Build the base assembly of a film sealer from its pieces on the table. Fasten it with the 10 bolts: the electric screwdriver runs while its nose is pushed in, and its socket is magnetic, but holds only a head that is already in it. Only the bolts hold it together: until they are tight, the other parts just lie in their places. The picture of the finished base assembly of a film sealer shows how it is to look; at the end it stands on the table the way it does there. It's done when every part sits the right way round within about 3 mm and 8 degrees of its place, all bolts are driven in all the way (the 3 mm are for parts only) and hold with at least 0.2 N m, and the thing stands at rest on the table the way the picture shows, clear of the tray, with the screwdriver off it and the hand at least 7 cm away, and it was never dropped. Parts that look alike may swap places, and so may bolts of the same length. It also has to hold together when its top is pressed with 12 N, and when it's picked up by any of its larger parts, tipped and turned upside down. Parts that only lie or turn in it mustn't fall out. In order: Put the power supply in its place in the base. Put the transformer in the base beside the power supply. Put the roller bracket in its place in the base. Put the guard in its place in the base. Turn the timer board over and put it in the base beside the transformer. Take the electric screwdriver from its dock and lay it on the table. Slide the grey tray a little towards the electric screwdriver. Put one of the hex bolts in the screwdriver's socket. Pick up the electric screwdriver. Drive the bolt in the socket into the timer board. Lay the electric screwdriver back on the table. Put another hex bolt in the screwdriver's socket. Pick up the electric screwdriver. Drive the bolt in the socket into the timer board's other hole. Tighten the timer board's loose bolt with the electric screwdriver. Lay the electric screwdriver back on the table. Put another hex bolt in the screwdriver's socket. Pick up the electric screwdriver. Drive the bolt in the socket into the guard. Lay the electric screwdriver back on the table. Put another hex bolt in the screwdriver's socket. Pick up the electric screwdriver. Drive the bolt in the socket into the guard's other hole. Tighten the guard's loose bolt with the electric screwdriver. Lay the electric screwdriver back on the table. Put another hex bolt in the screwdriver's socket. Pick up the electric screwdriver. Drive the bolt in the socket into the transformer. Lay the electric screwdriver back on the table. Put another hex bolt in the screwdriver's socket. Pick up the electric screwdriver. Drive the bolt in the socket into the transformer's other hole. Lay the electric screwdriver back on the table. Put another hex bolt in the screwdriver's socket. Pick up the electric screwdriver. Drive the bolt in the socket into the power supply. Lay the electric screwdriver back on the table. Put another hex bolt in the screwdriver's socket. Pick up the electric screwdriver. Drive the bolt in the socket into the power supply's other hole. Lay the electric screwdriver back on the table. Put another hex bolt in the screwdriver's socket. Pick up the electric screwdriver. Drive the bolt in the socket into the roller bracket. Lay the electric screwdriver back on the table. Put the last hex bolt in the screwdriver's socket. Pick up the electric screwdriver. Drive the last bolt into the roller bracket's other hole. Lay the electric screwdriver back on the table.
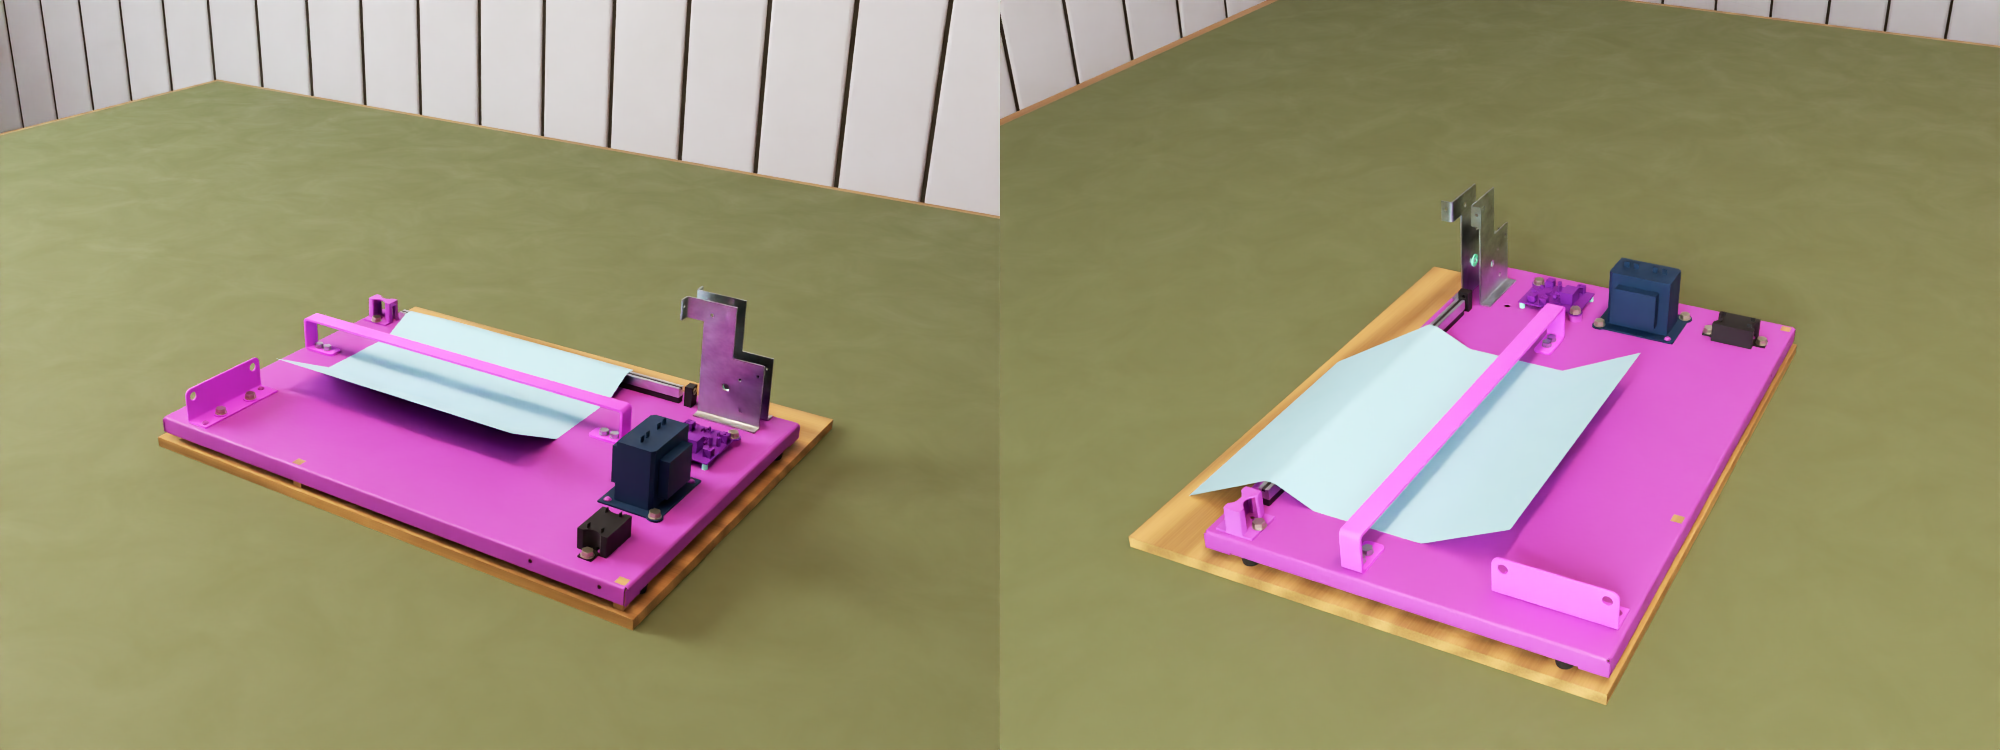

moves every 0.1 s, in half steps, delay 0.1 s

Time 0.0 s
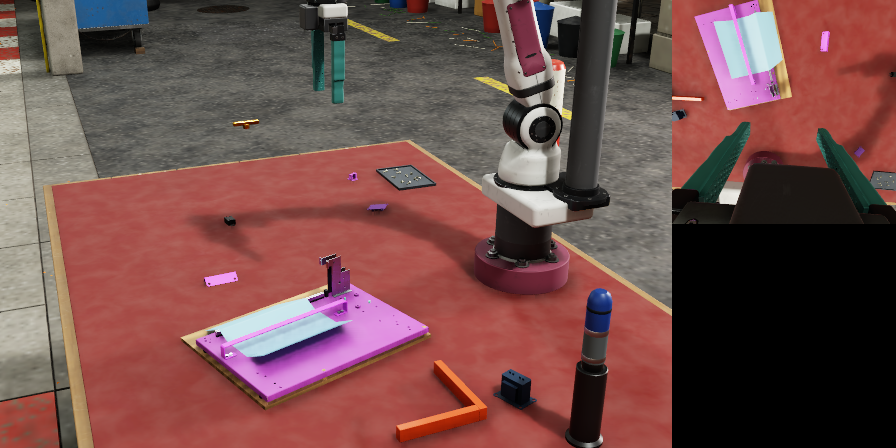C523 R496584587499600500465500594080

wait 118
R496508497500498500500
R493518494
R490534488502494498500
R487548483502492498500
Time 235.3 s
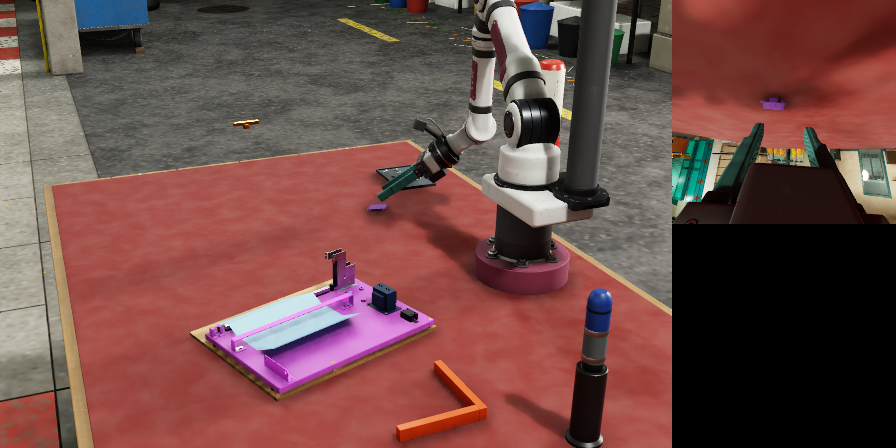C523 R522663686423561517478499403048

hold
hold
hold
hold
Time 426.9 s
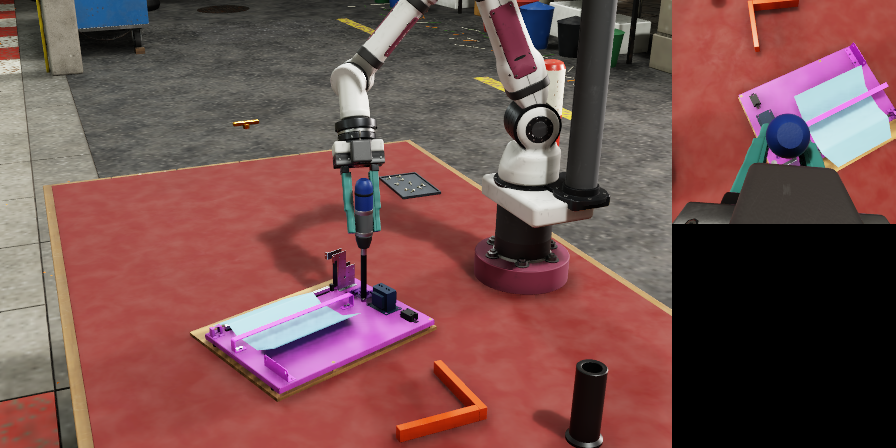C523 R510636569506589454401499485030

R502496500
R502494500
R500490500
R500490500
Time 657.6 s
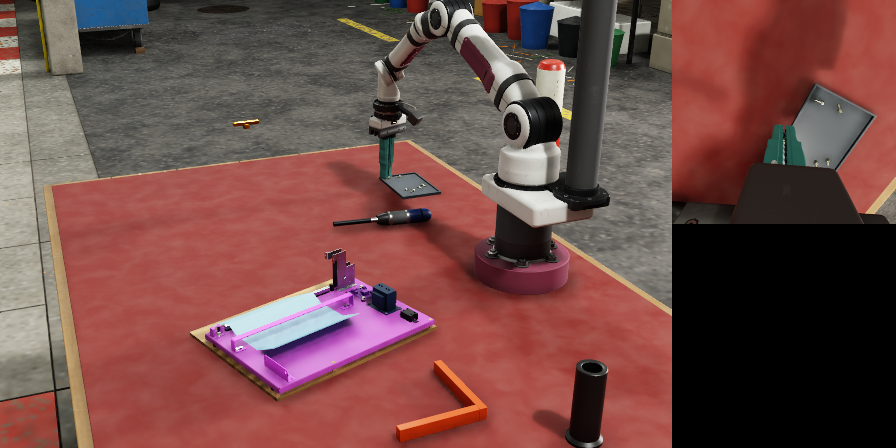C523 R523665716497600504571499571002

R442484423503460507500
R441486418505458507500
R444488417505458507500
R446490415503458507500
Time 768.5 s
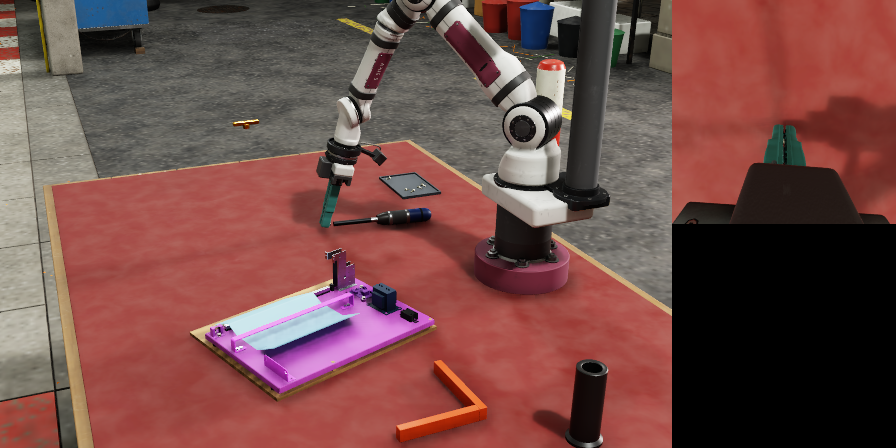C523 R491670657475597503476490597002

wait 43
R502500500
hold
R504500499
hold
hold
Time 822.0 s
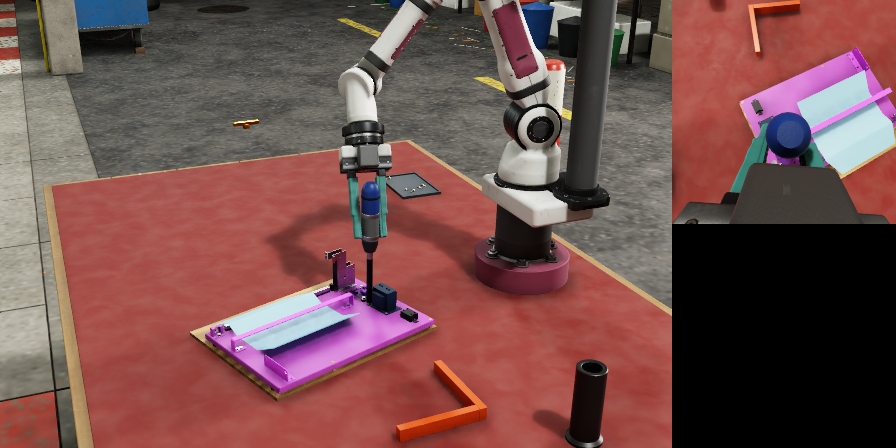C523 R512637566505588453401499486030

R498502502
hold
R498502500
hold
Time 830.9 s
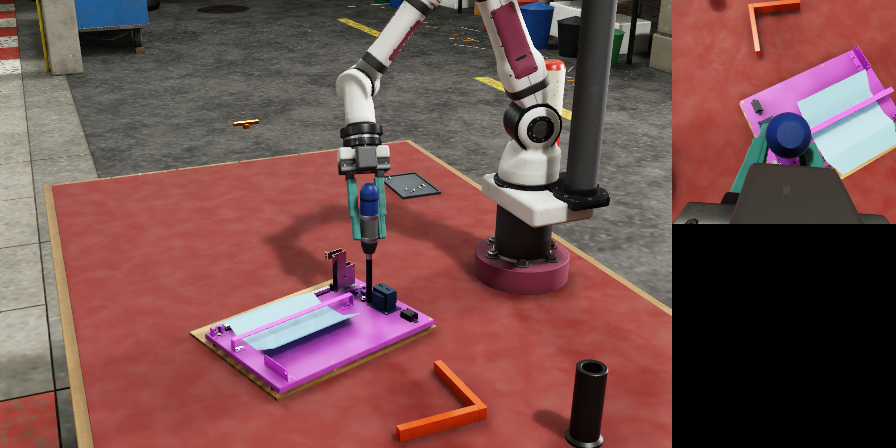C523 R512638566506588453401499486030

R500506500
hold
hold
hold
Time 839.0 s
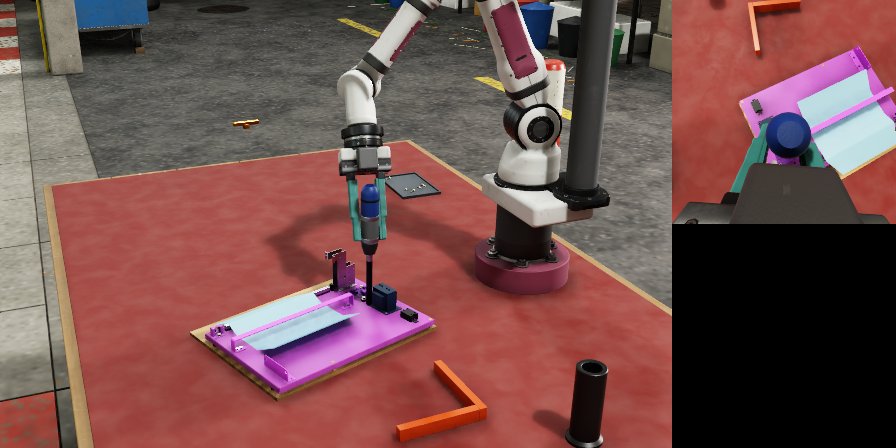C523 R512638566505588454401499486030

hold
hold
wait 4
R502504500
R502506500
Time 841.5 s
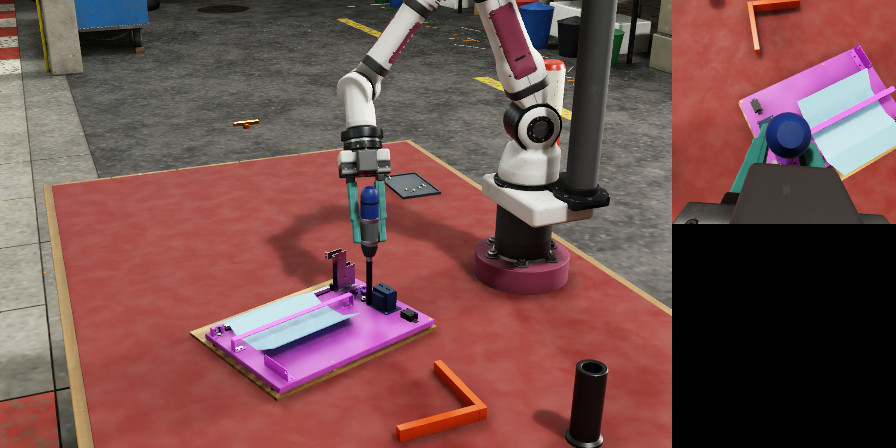C523 R512639566506588453401499486030

hold
hold
hold
hold
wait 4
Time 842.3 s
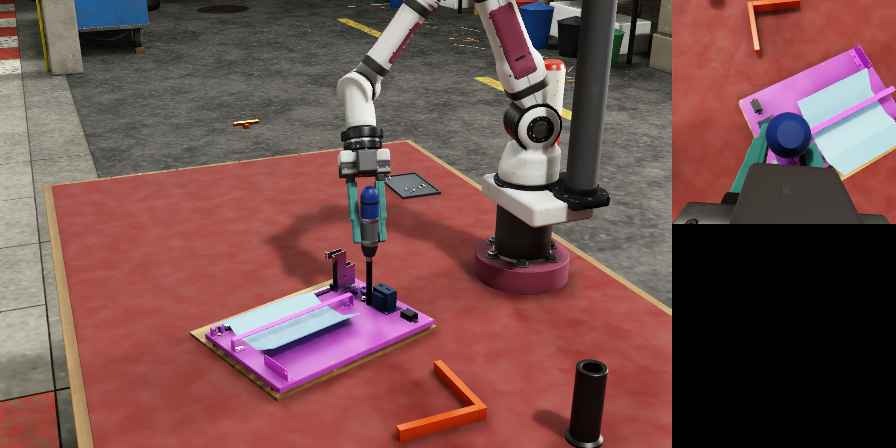C523 R512639566506588453401499486030

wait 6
R502504498502496498500
R502502500502494498500
R502500500500492500500
R502496500500492498500
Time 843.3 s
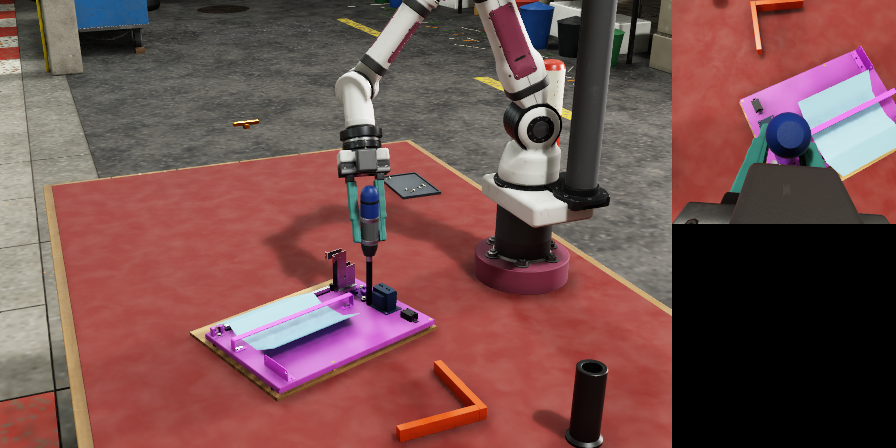C523 R512638566508588454402499482030

hold
hold
R502498500
R502496500
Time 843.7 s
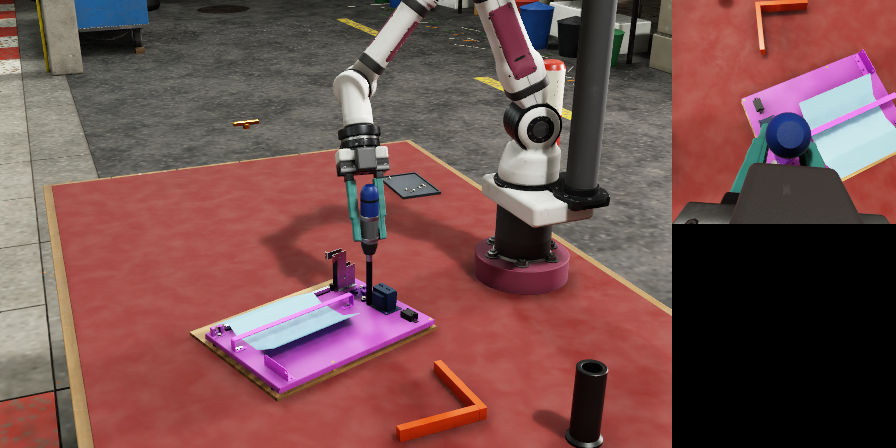C523 R512638566508588454402499481030

R502492498
hold
R500494498
hold
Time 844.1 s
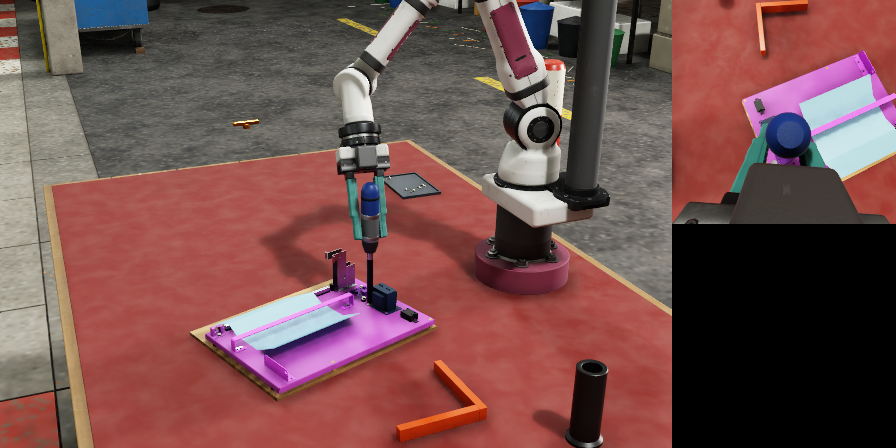C523 R512637565509589454402500481030

R500498500
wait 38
R500496502
R500492502
R498484502
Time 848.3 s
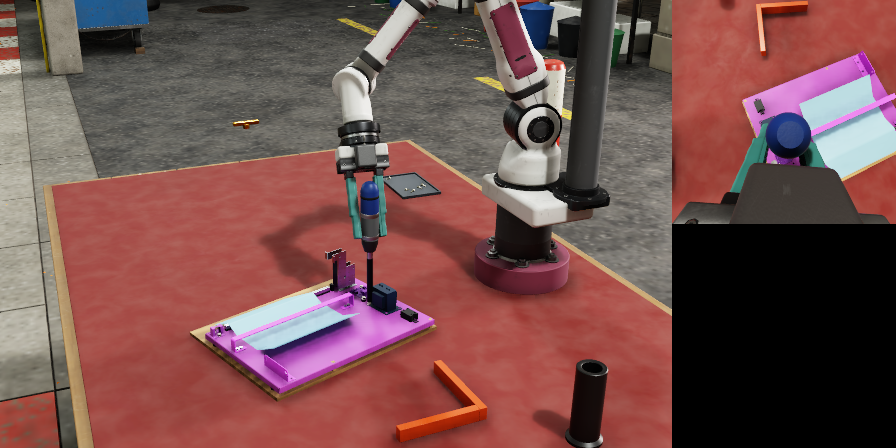C523 R512636566509589454402500481030

R498476500
R498466500
R498458500498502500500
R501456506499508496500
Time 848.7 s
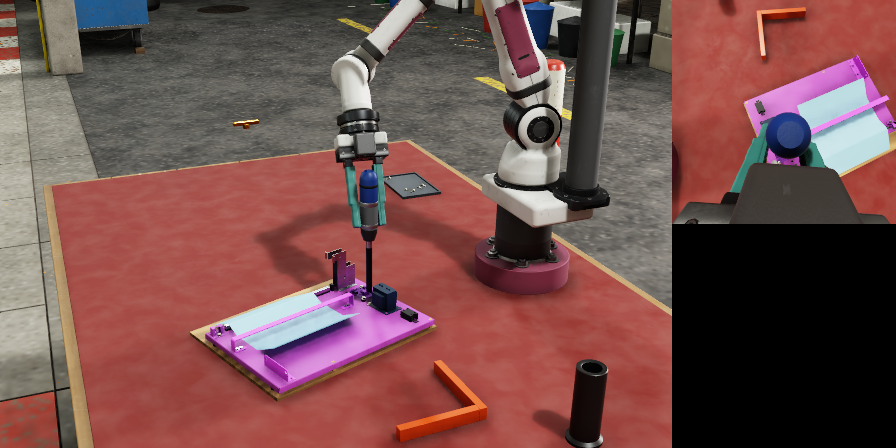C523 R512630566509588454402500481030

R505456517498514491500
R508464530497524487500
R508474540497534483500
R506488548497544477500
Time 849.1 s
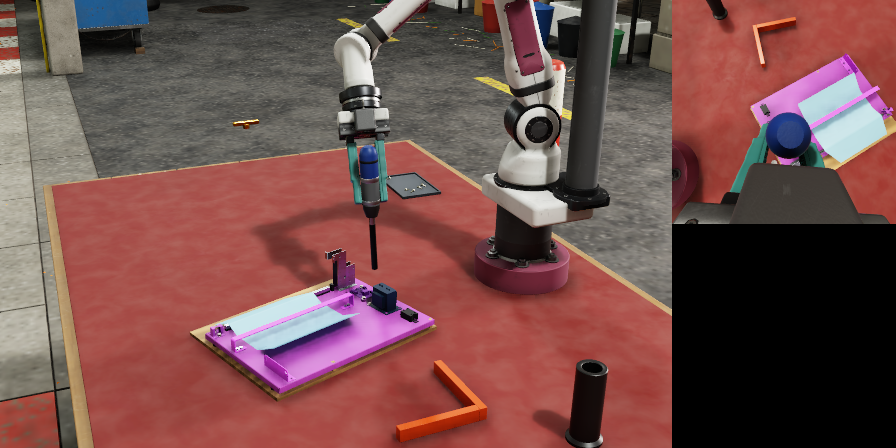C523 R513622571508587451400508498030

R505498556493550472500
R506504558494554470500
R507508557494556470500
R506512552494556470500
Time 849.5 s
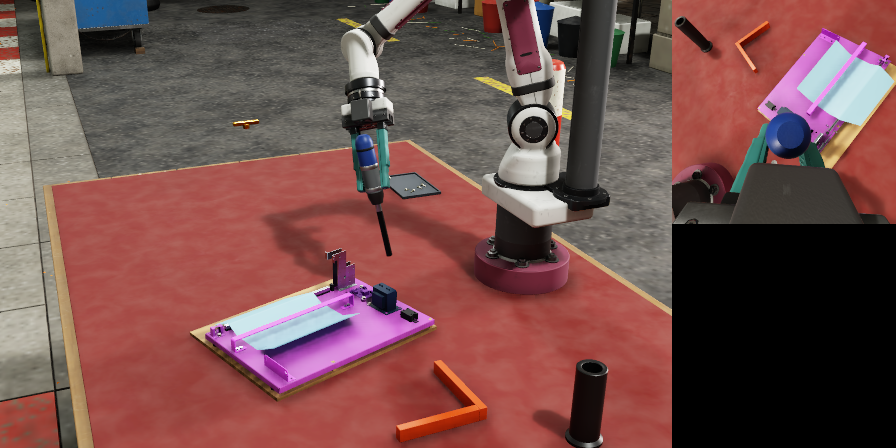C523 R515622583504582443410528534030

R504514550492556470500
R504516550490556469500
R504518548490556469500
R505518546490556469500
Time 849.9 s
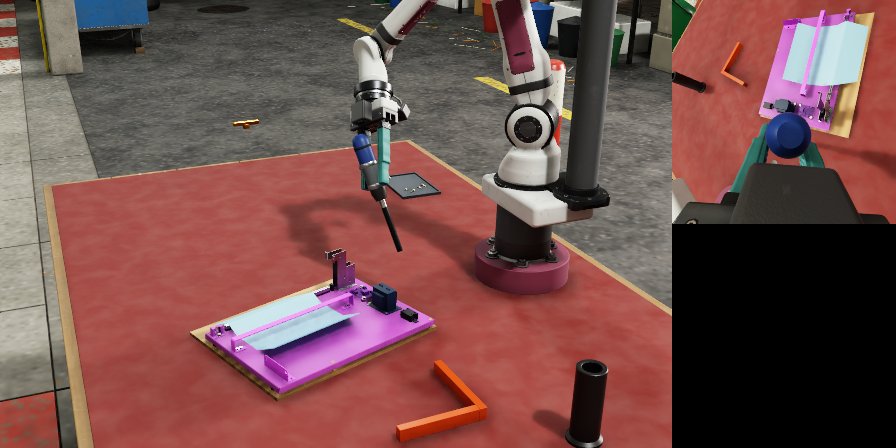C523 R516626593497577437439549563030

R507516546488556469500
R507516546486556469500
R507518544486556469500
R505520544486554470500
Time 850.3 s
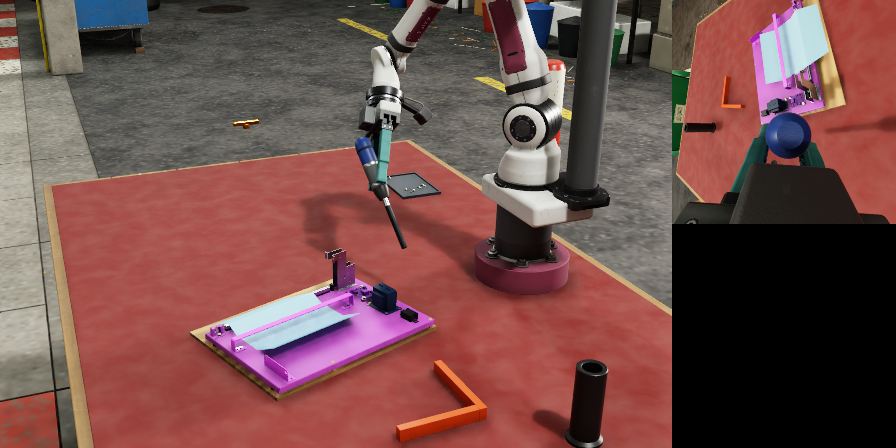C523 R517629603487572432481565573030

R505520544484554470500
R505518544482554470500
R505518544482554470500
R505520544479554471500
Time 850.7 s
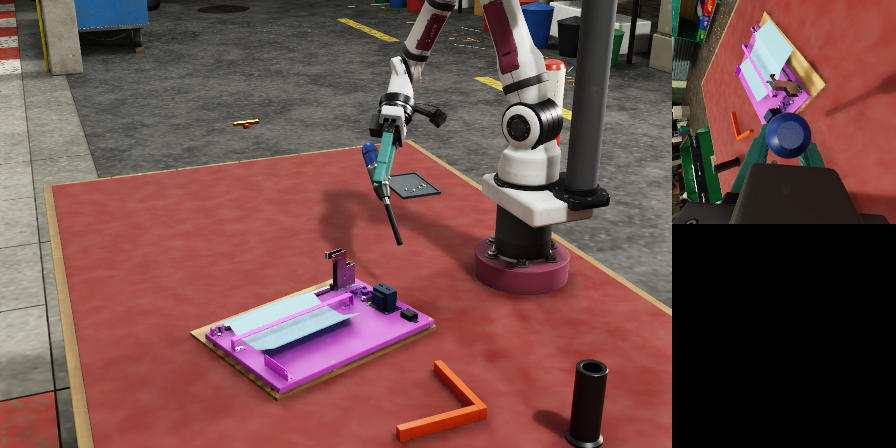C523 R518633612474567430523574563030

R505522544479554471500
R505524544477554473500
R505524544477554473500
R507524546475554472500
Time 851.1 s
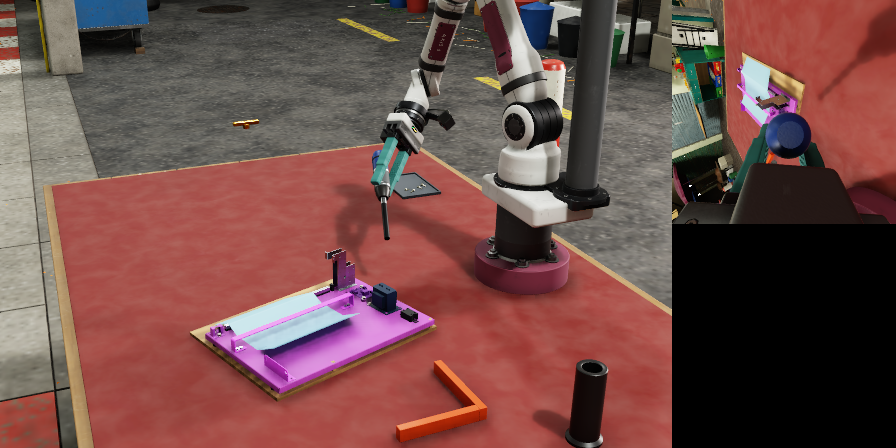C523 R519638623457561433561574529030

R507522546475554474500
R507524546472554476500
R507524546472552476500
R507526546470552477500
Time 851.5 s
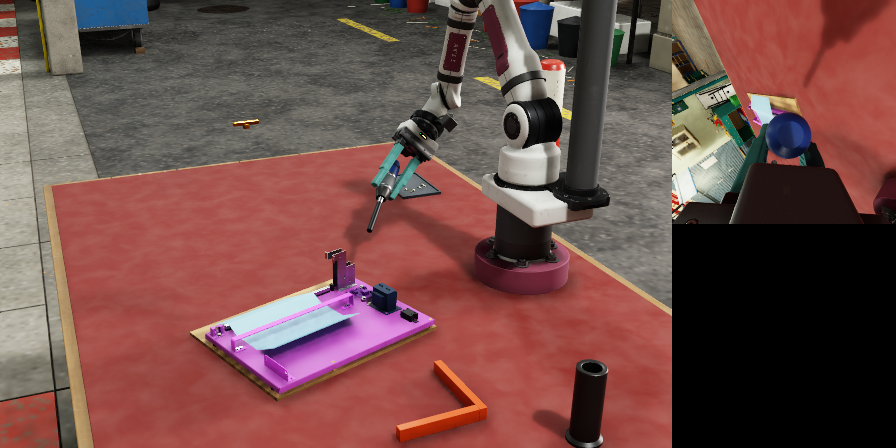C523 R520642632444557439575566493030

R507530546470552479500
R508534549468552479500
R508534551468552479500
R508532553467552483500
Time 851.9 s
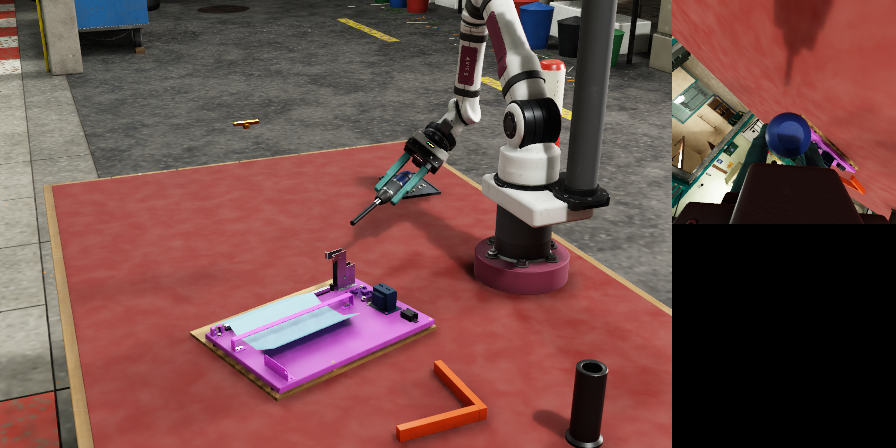C523 R522649642431552450572548450030

R506532552464552484500
R507534555464552484500
R509536557464552484500
R509538557466548489500
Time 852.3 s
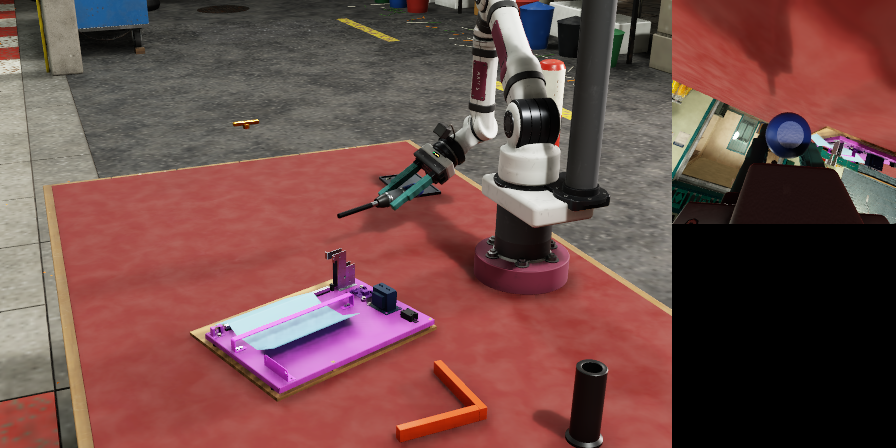C523 R523656654420548465550523417030

R508540553469542492500
R507540546475534493500
R504538538481528494500
R503534525489518496500
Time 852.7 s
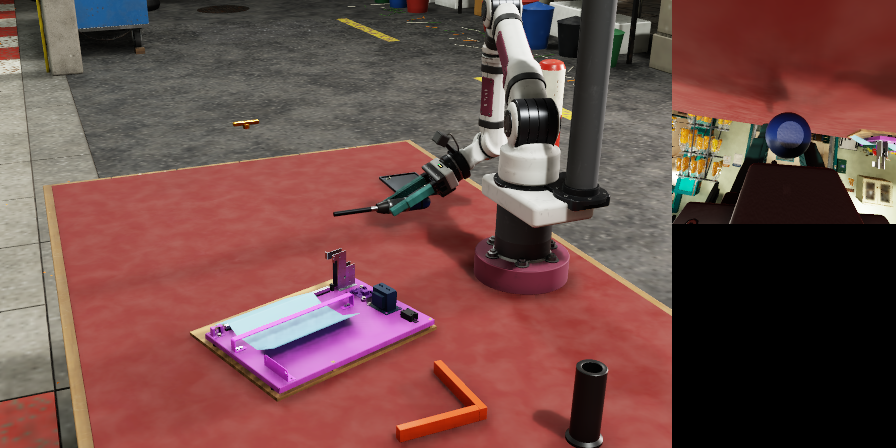C523 R524664664415546477528503404030

R503528513495510497500
R503522505
R502516500
R500510500
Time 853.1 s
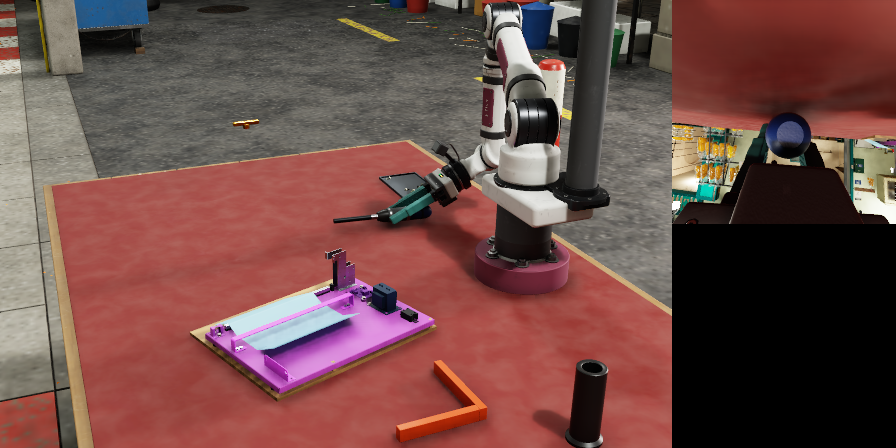C523 R525670665414547479524501403030

R500506500
hold
hold
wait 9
R500500500500500500515
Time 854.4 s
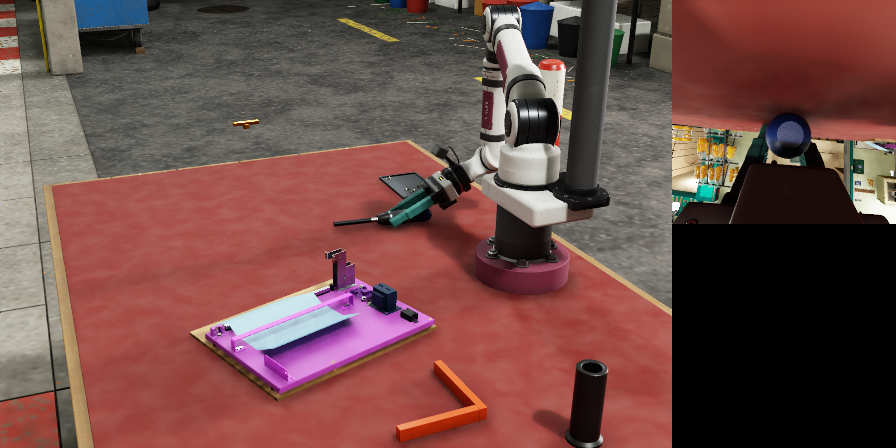C523 R525670665414547479524501403030

R500500500500500500504
hold
hold
hold
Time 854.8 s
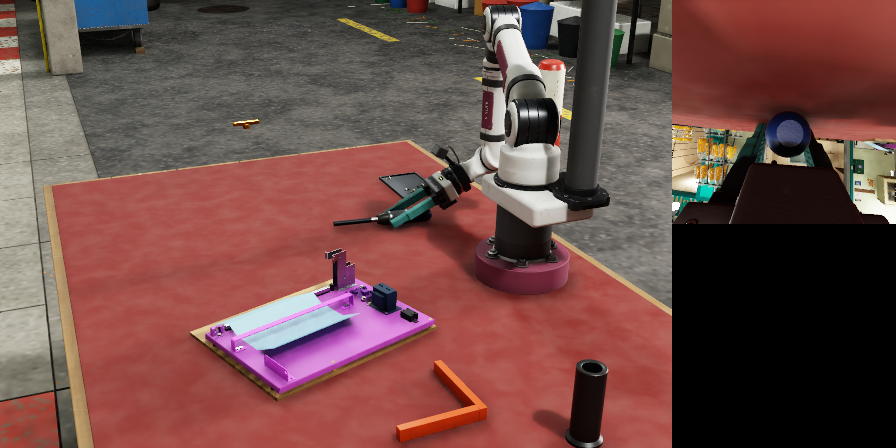C523 R525670665414547479524501403034

hold
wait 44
R500500500500500500509
R500498500
R500494500
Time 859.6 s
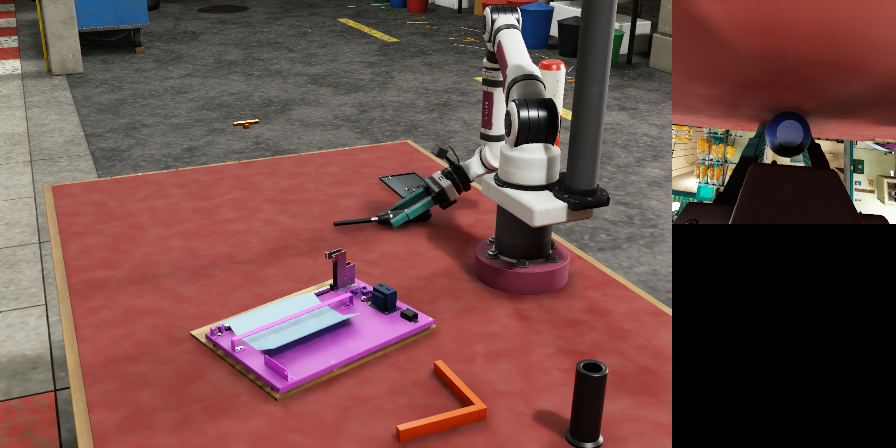C523 R525670665414547479524501403043

R500486500
R500478500
R498472500
R498466500500500500496
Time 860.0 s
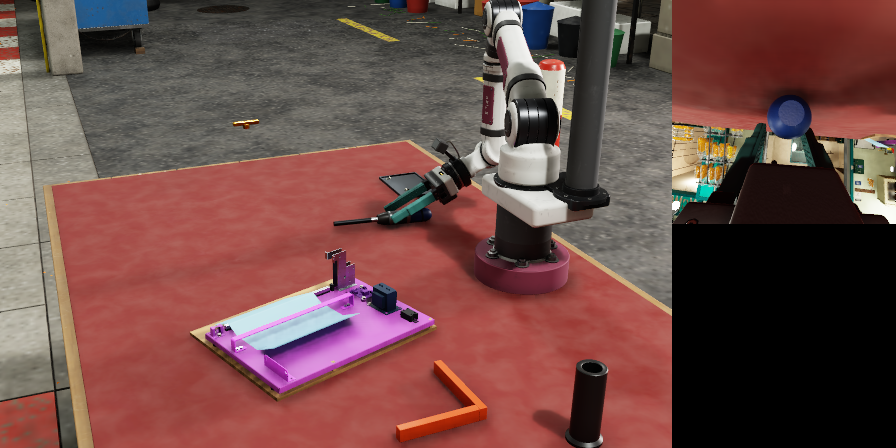C523 R524665665414547480524501403043

R497460504504496501500
R498458510508490502500
R496464518516482503504
R495474524524476503500
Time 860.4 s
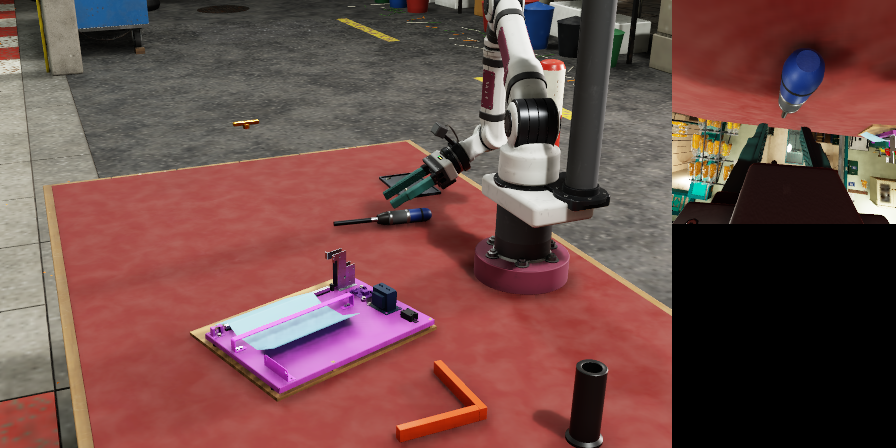C523 R524658667416548477530507405039

R496482530532466505500
R497488534536460503500
R500494539540458504500
R500498541542456505495
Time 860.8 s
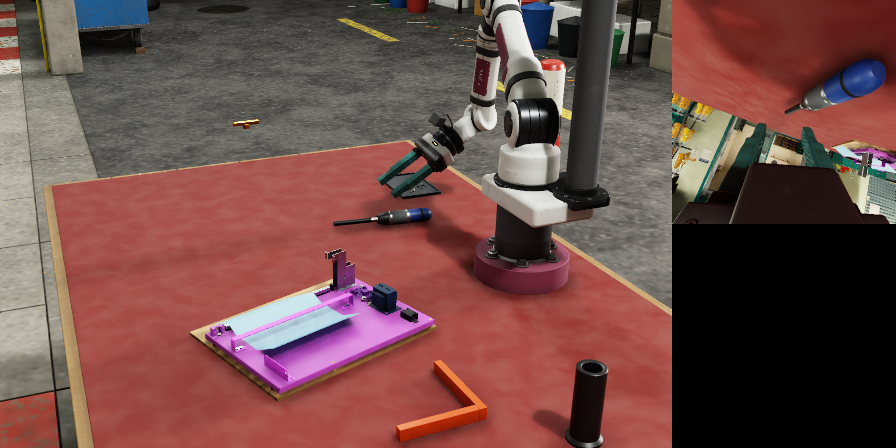C523 R524655674422554467554531422043

R499502543542454505500
R497504542542454505491
R497504542540454504500
R500504541540456504497
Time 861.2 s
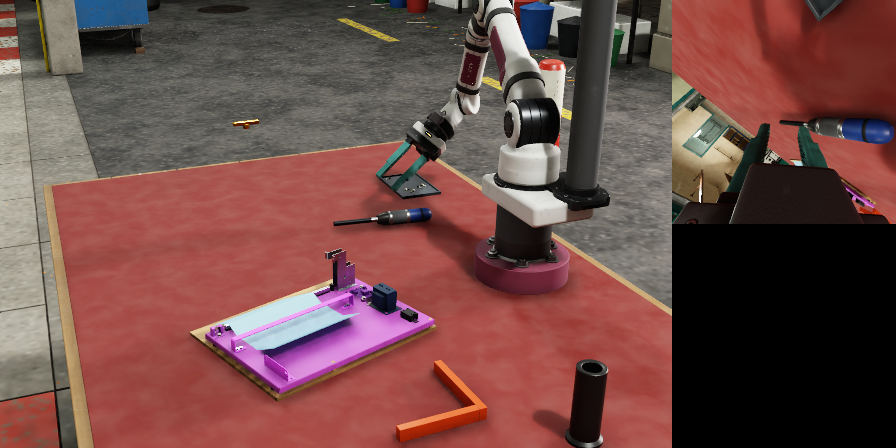C523 R523655683433563460574552457034

R502504541540454504500
R499506543540454506497
R499506543540452506500
R499506543538452504496
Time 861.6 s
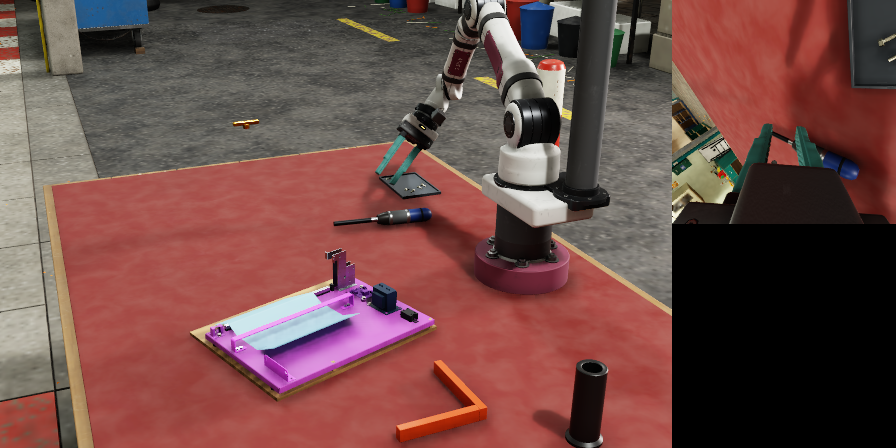C523 R524656692445572458579561502028

R503504544538452502500
R503506544538452502497
R503506544536452503500
R505508544534450503497
